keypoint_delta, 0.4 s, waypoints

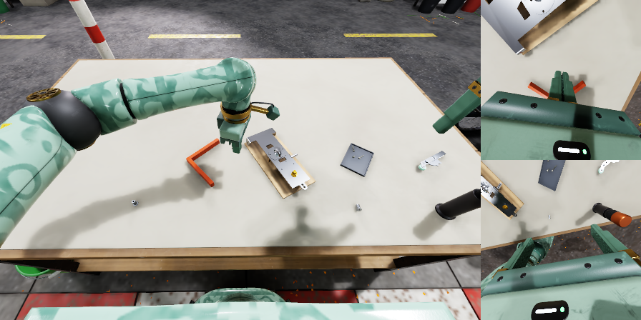R 401 227 235, 0 100 0, 100 0 1, 110. L -9 424 344, 0 100 0, -29 0 -96, 2. Base. Camera 525, 0 81 58, 100 0 0

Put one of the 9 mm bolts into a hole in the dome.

R487512501497491486467507527 L506501488496500513497499503
